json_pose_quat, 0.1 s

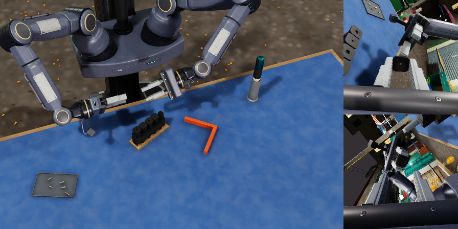R 450 -140 171, -1 100 0, -50 0 -87, 42. L 452 -50 168, 2 -98 -22, -58 -19 79, 27. Base. Camera 1579 -388 1469, -59 23 -77, 35 94 1
{"right": {"position": [0.450, -0.140, 0.171], "rotation": [0.683, -0.684, 0.178, 0.187], "gripper": 0.042}, "left": {"position": [0.452, -0.050, 0.168], "rotation": [0.593, 0.746, -0.232, 0.195], "gripper": 0.027}, "base": [0.000, 0.000, 0.000]}

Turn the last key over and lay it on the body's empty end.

{"right": {"rotation": [0.682, -0.684, 0.178, 0.186]}, "left": {"position": [0.455, -0.045, 0.165], "rotation": [0.565, 0.804, -0.145, 0.119], "gripper": 0.000}}
